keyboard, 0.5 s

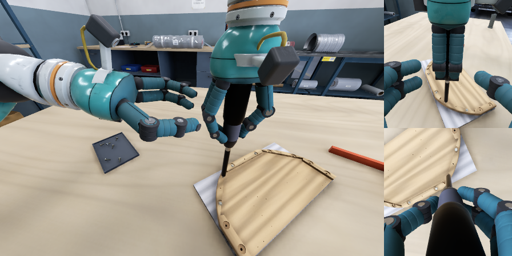R 72 139 181, 3 100 -2, -100 3 -5, 18, tips 0 -17 144, 12 19 146, -12 18 146. L -2 94 177, 97 25 6, 6 0 -100, 62, tips 0 40 139, 12 -39 140, -12 -39 140. Base. Head 12 36. Camera 298, 0 59 81, 100 0 0

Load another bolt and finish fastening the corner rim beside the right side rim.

R> f3 x15
